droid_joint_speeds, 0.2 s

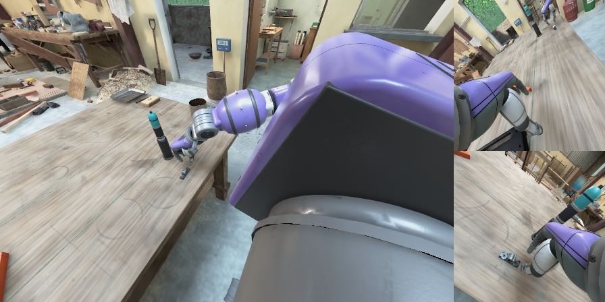R joints 43 83 -37 117 48 -42 42, 457 -353 52, 0 -2 -100, 100 9 0, 15, tips 15 25 124, 15 68 126, 7 43 74, -10 40 66. L joints 73 53 -38 82 92 -72 -53, 551 275 91, 3 -2 -100, -42 91 -3, 51, tips 15 -2 125, 15 -91 125, 7 -44 75, -10 -40 66. Torso joints 387. Base. Head -64 45. Camera 136 -73 508, 31 -63 -71, -90 -44 0

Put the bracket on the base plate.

[-0.04, -0.11, -0.01, 0.11, -0.18, -0.11, 0.17, 0.84, 0.000, 0.000, 0.000, 0.000, 0.000, 0.000, 0.000, 0.000, 0.000, 0.000, 0.000, 0.000, 0.00, 0.00, 0.00, 0.00, 0.00, 0.00, 0.00, 0.47, 0.000, 0.000, 0.000, 0.000, 0.000, 0.000, 0.000, 0.000, 0.000, 0.000, 0.000, 0.000, 0.000, 0.000, 0.000, 0.00, 0.00, 0.00]
